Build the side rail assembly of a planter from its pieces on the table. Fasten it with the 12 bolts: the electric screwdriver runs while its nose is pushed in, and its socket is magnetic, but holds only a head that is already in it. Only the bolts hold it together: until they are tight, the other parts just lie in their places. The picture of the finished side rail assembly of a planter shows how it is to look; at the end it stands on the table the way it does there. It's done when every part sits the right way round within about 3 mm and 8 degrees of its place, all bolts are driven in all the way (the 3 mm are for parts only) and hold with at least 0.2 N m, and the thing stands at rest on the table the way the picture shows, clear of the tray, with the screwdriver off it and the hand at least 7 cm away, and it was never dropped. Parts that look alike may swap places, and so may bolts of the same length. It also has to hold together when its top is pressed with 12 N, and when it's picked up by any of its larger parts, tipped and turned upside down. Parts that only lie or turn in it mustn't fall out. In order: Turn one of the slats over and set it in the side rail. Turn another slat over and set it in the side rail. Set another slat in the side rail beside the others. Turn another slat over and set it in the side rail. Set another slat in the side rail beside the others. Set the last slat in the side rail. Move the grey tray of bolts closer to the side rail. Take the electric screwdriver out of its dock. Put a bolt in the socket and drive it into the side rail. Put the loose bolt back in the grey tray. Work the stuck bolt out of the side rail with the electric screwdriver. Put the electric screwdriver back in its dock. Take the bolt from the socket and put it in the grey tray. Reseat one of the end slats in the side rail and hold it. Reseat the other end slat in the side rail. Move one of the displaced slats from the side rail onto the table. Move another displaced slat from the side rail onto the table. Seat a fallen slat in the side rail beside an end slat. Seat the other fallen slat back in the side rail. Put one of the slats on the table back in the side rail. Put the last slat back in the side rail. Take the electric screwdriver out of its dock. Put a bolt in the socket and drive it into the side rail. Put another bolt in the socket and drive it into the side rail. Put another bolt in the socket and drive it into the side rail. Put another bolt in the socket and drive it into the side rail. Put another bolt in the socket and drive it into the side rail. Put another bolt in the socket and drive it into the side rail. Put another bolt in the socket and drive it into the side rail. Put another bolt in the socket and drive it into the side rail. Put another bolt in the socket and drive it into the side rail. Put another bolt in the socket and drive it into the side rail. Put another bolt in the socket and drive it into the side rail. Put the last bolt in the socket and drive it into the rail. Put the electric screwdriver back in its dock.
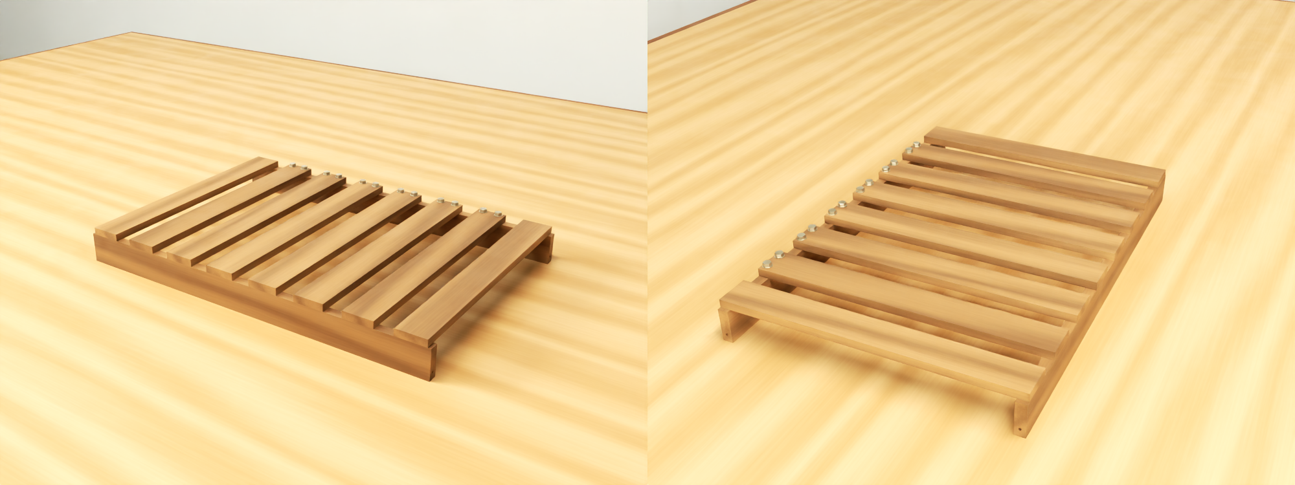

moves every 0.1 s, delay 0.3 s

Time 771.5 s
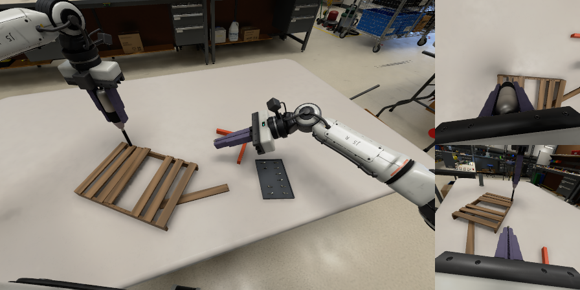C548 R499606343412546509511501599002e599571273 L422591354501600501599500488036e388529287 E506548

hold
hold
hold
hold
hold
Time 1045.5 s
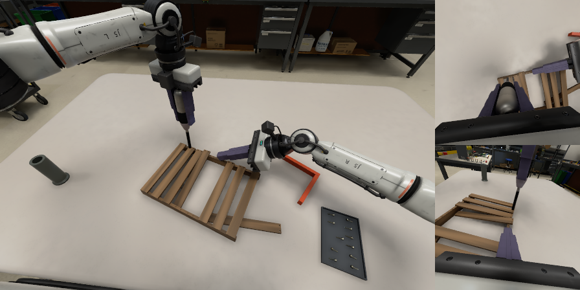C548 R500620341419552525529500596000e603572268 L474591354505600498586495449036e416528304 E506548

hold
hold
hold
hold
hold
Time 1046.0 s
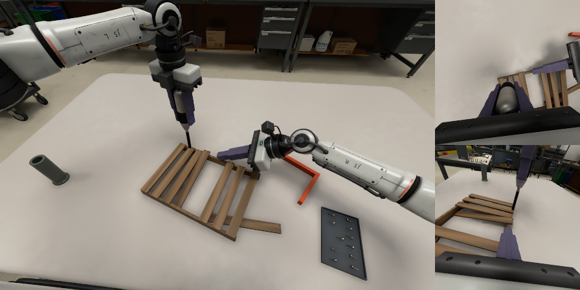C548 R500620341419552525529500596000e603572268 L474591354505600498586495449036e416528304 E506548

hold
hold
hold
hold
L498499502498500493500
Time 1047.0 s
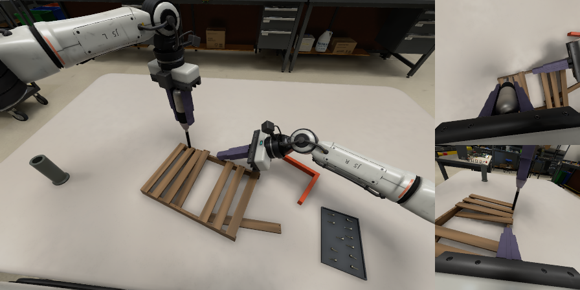C548 R500619342418552525529500596000e603572268 L473591354506600498586493449036e416528304 E506548

hold
hold
hold
hold
hold
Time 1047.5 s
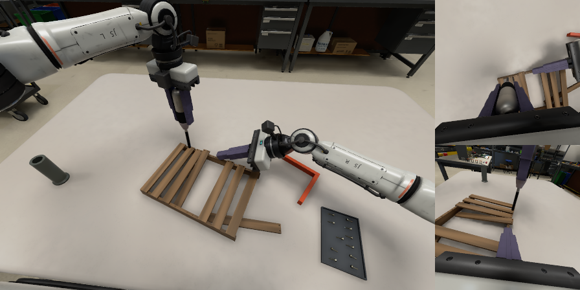C548 R500619342418552525529500596000e603572268 L473591354507600497586493449036e415528304 E506548

hold
hold
hold
hold
hold
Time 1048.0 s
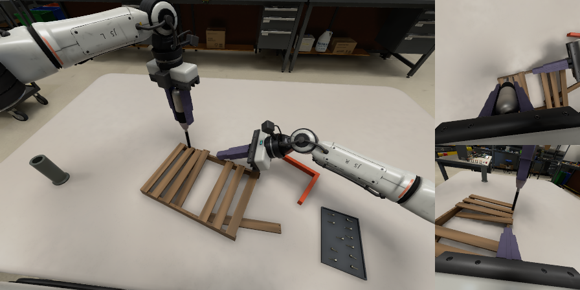C548 R500619342418552525529500596000e603572268 L473591354507600497586493449036e415528304 E506548

hold
hold
hold
hold
hold
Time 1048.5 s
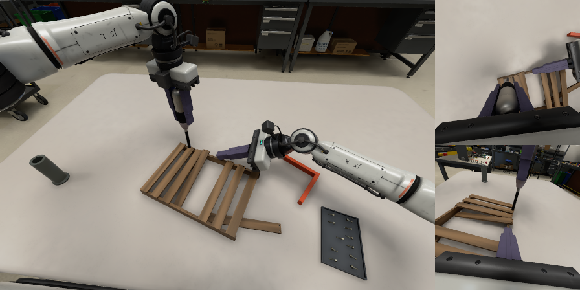C548 R500619342418552525529500596000e603572268 L473591354507600497586493449036e415528304 E506548

hold
hold
hold
hold
hold
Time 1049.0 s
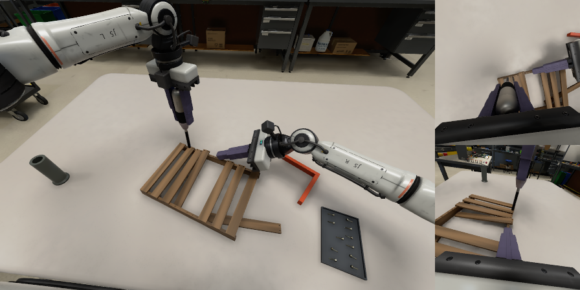C548 R500619342418552525529500596000e603572268 L473591354507600497586493449036e415528304 E506548

hold
hold
hold
hold
hold
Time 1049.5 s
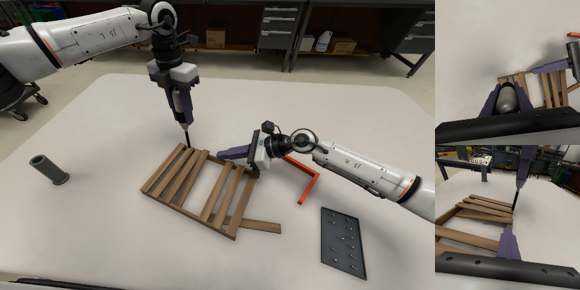C548 R500619342418552525529500596000e603572268 L473591354507600498586493449036e415528304 E506548

hold
hold
hold
hold
hold
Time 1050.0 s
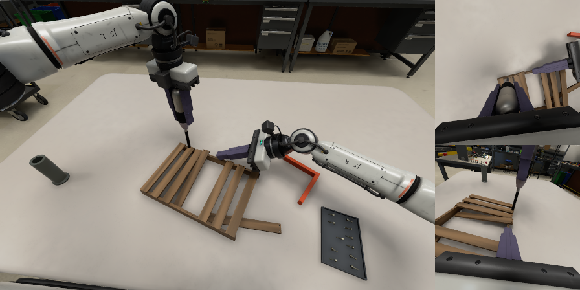C548 R500619342418552525529500596000e603572268 L473591354507600497586493449036e415528304 E506548

hold
hold
hold
hold
hold
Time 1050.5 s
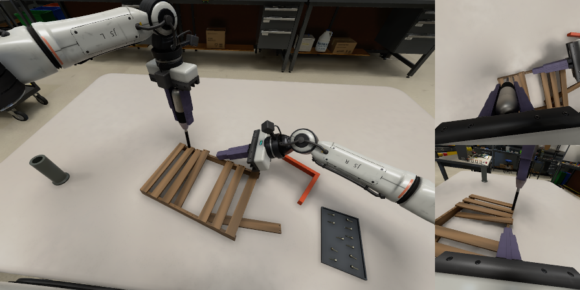C548 R500619342418552525529500596000e603572268 L473591354507600497586493449036e415528304 E506548

hold
L499500501
L501500500499499495500
L503500499500499497500
L504499499500499499500
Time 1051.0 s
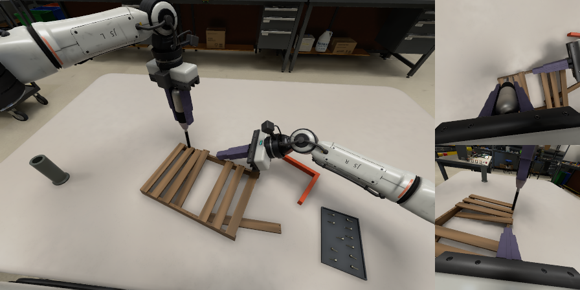C548 R500619342418552525529500596000e603572268 L473591354507600498586493449036e415528304 E506548

L505499499501500499500
L505499498501500500500
L506499498501500500500
L505499499501500499500
hold
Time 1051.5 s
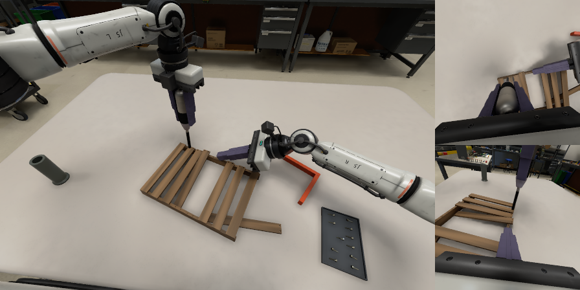C548 R500620341419552525529500596000e603572268 L474591353502600500586498450036e417527304 E506548

hold
hold
hold
hold
hold
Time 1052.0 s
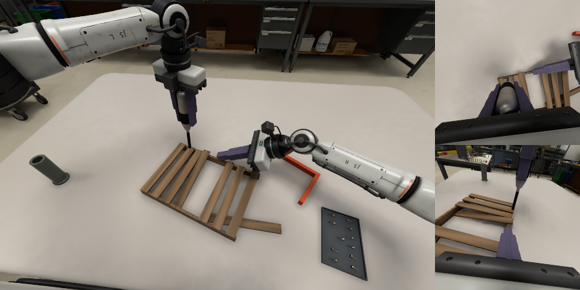C548 R501620341419553525529500596000e603572268 L475591353501600501587500450036e418527304 E506548

hold
hold
hold
hold
hold
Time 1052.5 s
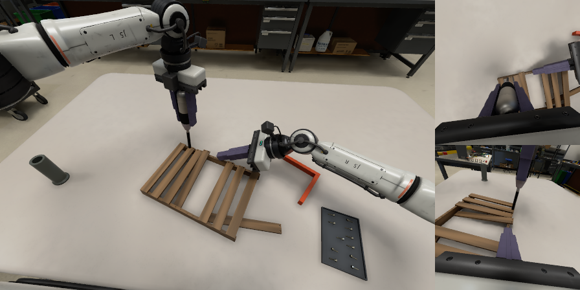C548 R500620341419552525529500596000e603572268 L475591353501600501587500450036e418527304 E506548

hold
hold
hold
hold
hold
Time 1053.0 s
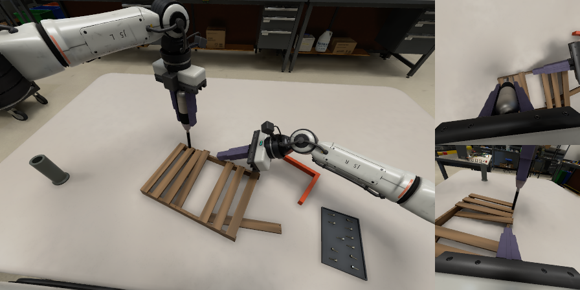C548 R500620341419553525529500596000e603572268 L475591353501600501587500450036e418527304 E506548

hold
hold
hold
hold
hold
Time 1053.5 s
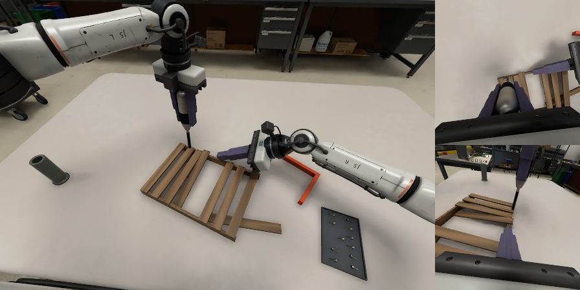C548 R501620341419553525529500596000e603572268 L475591353501600501587500450036e418527304 E506548

hold
hold
hold
hold
hold
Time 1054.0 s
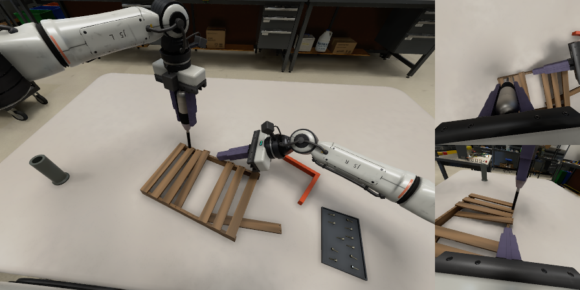C548 R501620341419553525529500596000e603572268 L475591353501600501587500450036e418527304 E506548

hold
hold
hold
hold
hold
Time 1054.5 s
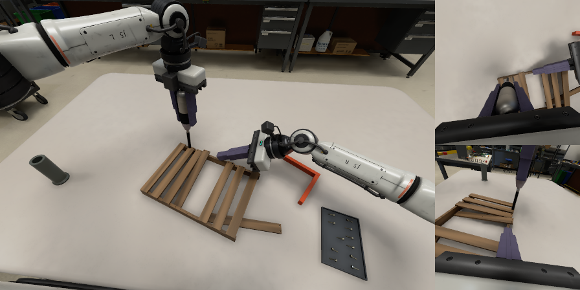C548 R501620341419553525529500596000e603572268 L475591353501600501587500450036e418527304 E506548

hold
hold
hold
hold
hold
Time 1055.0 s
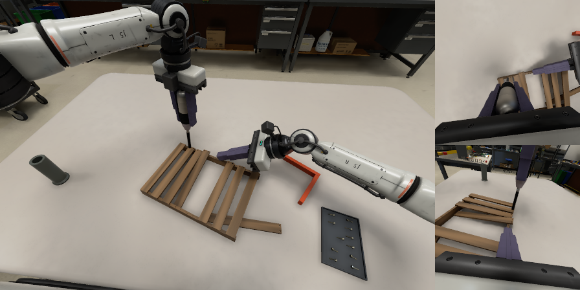C548 R501620341419553525529500596000e603572268 L475591353501600501587500450036e418527304 E506548

hold
hold
hold
hold
hold
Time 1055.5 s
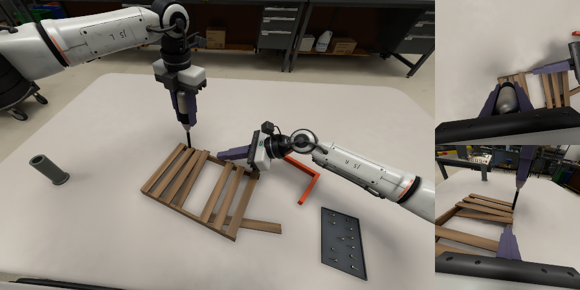C548 R501620341419553525529500596000e603572268 L475591353501600501587500450036e418527304 E506548

hold
hold
hold
hold
hold
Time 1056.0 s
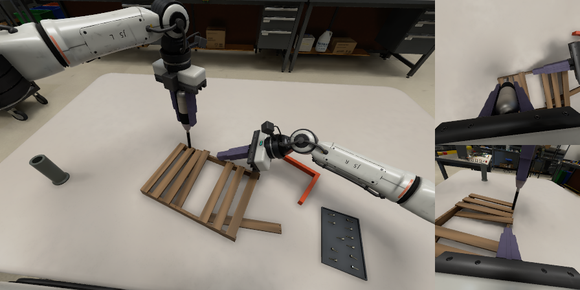C548 R501620341419553525529500596000e603572268 L475591353501600501587500450036e418527304 E506548

hold
hold
hold
hold
hold
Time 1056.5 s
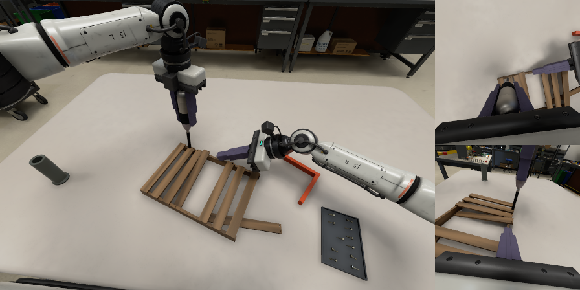C548 R501620341419553525529500596000e603572268 L475591353501600501587500450036e418527304 E506548

hold
hold
hold
hold
hold
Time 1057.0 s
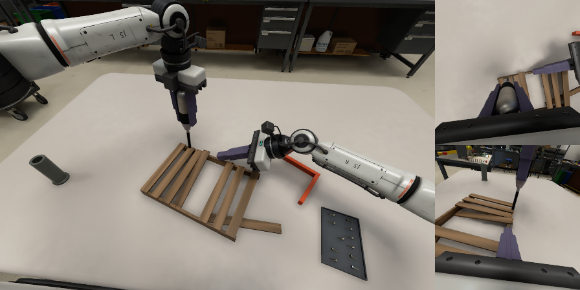C548 R501620341419553525529500596000e603572268 L475591353501600501587500450036e418527304 E506548

hold
hold
hold
hold
hold
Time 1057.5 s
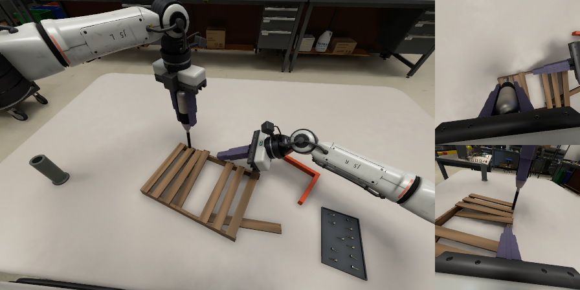C548 R501620341419553525529501596000e603572268 L475591353501600501587500450036e418527304 E506548

hold
hold
hold
hold
hold
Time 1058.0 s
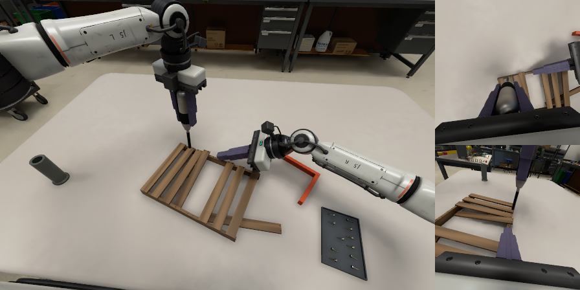C548 R501620341419553525529501596000e603572268 L475591353501600501587500450036e418527304 E506548

hold
hold
hold
hold
hold
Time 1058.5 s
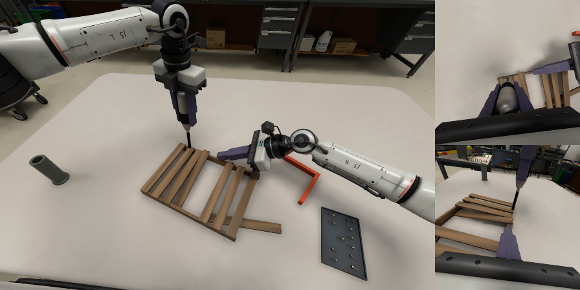C548 R501620341419553525529501596000e603572268 L475591353501600501587500450036e418527304 E506548

hold
hold
hold
hold
hold
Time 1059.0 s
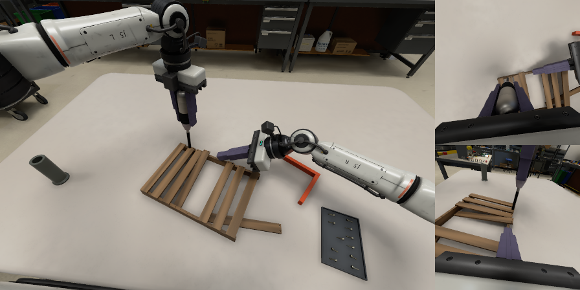C548 R501620341419553525529501596000e603572268 L475591353501600501587500450036e418527304 E506548

hold
hold
hold
hold
hold
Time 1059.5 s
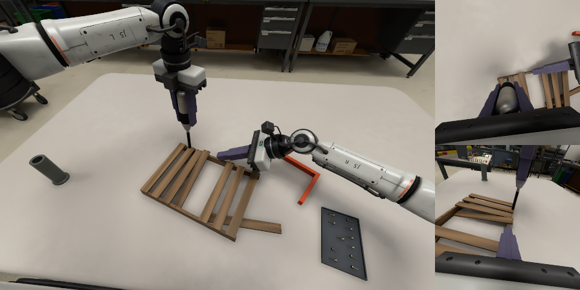C548 R501620341419553525529501596000e603572268 L475591353501600501587500450036e418527304 E506548

hold
hold
hold
hold
hold
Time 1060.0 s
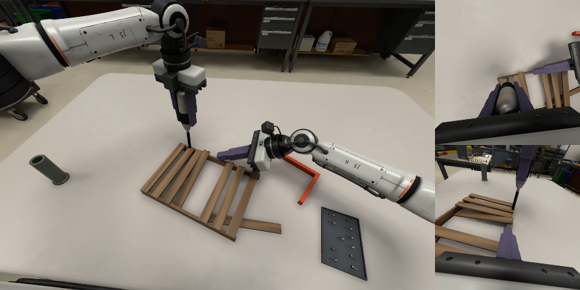C548 R501620341419553525529501596000e603572268 L475591353501600501587500450036e418527304 E506548

hold
hold
hold
hold
hold
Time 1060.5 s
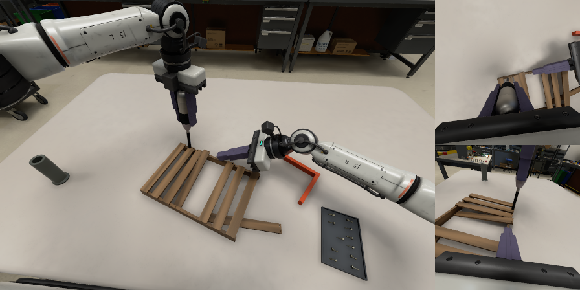C548 R501620341419553525529500596000e603572268 L475591353501600501587500450036e418527304 E506548

hold
hold
hold
hold
hold
